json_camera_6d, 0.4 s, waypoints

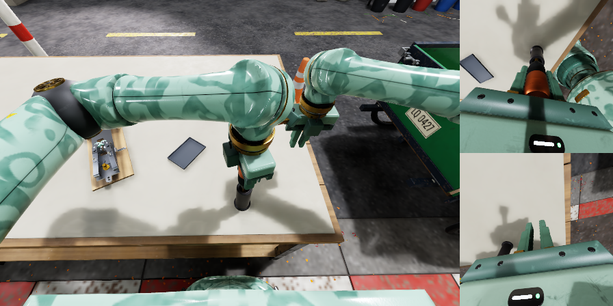R 189 -30 513, 0 58 81, 100 -2 1, 14. L 35 49 401, 0 58 82, 28 78 -56, 36. Base. Camera 522, 0 -58 -81
{"right": {"position": [0.189, -0.030, 0.513], "rotation": [-0.023, -0.812, 0.583, 1.000, -0.020, 0.011], "gripper": 0.014}, "left": {"position": [0.035, 0.049, 0.401], "rotation": [0.959, -0.232, 0.160, 0.282, 0.781, -0.557], "gripper": 0.036}, "base": [0.000, 0.000, 0.000]}

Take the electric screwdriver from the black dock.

{"right": {"position": [0.189, -0.030, 0.513], "rotation": [-0.023, -0.812, 0.583, 1.000, -0.020, 0.011], "gripper": 0.014}, "left": {"position": [0.035, 0.019, 0.357], "rotation": [0.960, -0.231, 0.160, 0.281, 0.781, -0.558], "gripper": 0.026}, "base": [0.000, 0.000, 0.000]}
